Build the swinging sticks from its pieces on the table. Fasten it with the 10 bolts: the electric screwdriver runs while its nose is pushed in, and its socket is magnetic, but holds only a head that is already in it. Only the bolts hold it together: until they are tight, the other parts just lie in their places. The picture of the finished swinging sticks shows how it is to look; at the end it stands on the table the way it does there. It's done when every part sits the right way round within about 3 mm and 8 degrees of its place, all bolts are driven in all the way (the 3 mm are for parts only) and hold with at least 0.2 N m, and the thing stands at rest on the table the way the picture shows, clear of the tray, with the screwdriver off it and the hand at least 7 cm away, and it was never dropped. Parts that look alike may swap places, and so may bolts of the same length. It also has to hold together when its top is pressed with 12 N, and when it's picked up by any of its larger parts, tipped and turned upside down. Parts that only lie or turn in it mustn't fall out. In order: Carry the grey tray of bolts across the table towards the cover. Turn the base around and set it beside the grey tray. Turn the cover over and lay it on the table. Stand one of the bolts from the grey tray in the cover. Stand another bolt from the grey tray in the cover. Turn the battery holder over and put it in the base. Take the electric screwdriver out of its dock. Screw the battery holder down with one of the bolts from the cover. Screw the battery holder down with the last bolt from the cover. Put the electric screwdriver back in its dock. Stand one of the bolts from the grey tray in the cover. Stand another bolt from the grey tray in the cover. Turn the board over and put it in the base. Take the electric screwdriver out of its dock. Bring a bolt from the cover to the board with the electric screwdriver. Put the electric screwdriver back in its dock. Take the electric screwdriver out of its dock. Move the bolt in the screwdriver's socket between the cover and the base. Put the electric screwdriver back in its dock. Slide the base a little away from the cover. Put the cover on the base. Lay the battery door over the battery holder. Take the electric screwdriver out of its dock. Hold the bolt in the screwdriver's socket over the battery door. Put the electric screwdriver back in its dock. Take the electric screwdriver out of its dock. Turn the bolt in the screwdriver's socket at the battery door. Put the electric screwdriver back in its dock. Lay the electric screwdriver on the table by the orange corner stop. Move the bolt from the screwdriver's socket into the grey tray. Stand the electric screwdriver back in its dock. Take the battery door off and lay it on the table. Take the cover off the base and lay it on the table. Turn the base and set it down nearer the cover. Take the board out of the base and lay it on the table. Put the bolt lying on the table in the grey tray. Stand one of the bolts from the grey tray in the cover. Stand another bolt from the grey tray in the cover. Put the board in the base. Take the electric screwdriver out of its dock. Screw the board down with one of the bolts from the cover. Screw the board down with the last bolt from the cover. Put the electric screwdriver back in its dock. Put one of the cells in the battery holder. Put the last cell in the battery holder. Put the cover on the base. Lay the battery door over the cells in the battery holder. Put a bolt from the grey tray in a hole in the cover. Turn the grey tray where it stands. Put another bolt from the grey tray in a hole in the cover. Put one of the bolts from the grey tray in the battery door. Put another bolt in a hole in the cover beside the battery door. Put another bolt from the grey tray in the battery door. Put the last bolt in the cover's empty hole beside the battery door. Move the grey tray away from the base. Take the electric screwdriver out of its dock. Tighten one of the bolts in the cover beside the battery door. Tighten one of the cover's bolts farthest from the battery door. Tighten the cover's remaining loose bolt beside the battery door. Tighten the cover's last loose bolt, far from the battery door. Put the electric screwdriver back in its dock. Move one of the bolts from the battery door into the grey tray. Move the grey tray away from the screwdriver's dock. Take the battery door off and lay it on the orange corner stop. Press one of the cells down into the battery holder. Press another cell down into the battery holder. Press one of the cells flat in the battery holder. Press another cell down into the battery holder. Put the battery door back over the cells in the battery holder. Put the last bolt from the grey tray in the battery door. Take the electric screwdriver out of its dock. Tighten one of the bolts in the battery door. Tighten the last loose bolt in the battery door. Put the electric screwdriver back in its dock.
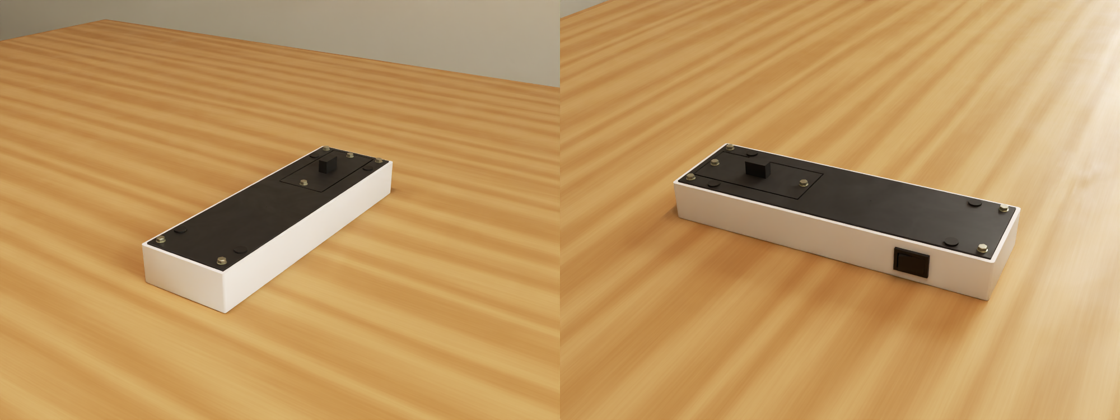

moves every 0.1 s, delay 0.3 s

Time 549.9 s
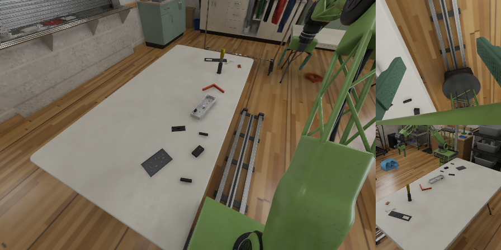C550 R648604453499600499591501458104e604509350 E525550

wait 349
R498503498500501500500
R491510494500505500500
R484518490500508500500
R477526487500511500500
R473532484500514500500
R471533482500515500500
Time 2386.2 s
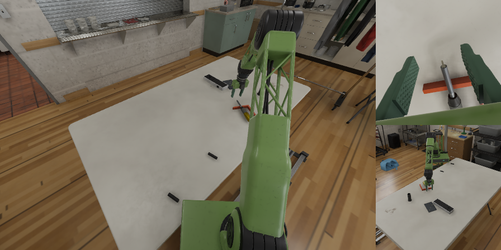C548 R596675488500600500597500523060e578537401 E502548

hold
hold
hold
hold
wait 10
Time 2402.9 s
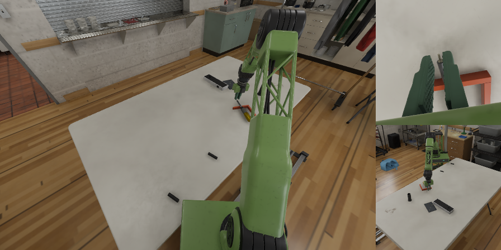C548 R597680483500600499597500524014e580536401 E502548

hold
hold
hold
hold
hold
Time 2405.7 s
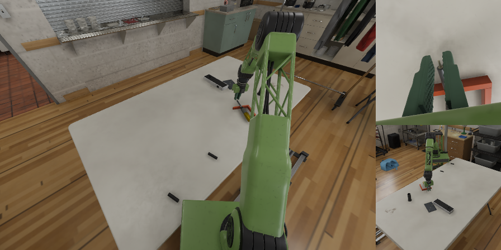C548 R597682484500600499597500524014e580538402 E502548

R500502500
hold
hold
hold
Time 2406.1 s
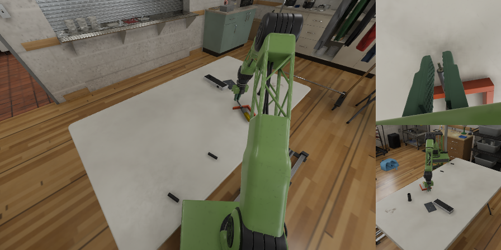C548 R597684484500600499597500524014e580539403 E502548

hold
hold
R500500500500500500486
hold
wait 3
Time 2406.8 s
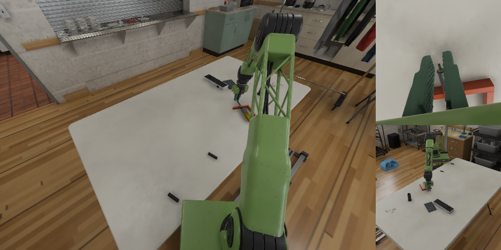C548 R597684484500600499597500524013e580539403 E502548

hold
hold
hold
hold
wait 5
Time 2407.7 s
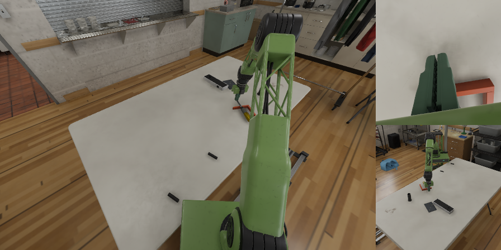C548 R597684484500600499597500524002e580539403 E502548

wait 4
R500500501
R500500503
R500500504
R499500504
R498499504
R498499504
R499499504
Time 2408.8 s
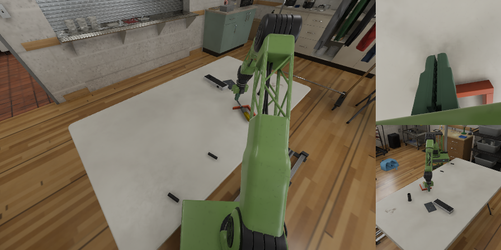C548 R597684485500600499597500524002e580540403 E502548

R499500504
R499500504
R499499504
R499499503
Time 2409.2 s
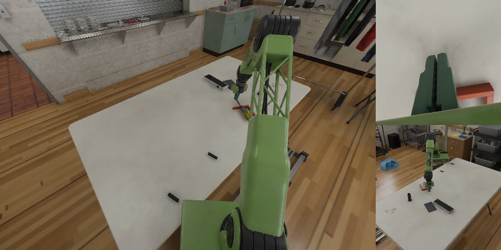C548 R597684487500600499597500524002e579541404 E502548

R500500503
R500500503
hold
hold
